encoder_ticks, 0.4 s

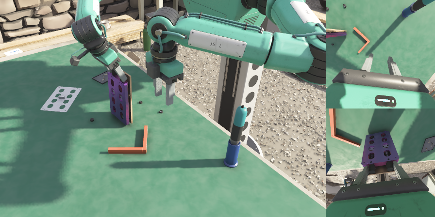R joints 85 12 -92 76 -72 99 60, 558 3 973, -43 -4 -90, 8 -100 0, 73. L joints 83 56 -77 107 88 -98 51, 561 301 1041, -1 -1 -100, 0 100 -1, 44. Torso joints 668. Base. Camera 975 887 1527, -46 -66 -59, -82 57 0
3016,2185,998,2913,1230,3171,2733,73,2990,2687,1172,3269,3050,938,2625,44,668,0,0,2048

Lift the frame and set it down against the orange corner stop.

3011,2231,1011,2945,1250,3129,2848,63,2990,2687,1171,3270,3049,939,2626,44,668,0,0,2048
